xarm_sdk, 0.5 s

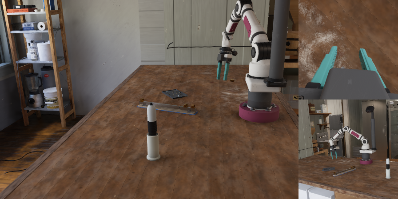R 155 -408 72, 11 21 -97, 65 -76 -9, 47. Camera 206 1356 516, 20 -93 -31, -98 -20 -4
arm.set_servo_cartesian([155.4, -408.1, 72.2, -174.5, -12.6, 39.3])
arm.set_gripper_position(498)

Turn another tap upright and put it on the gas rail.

arm.set_servo_cartesian([41.2, -453.2, 60.3, -176.4, -16.1, 31.6])
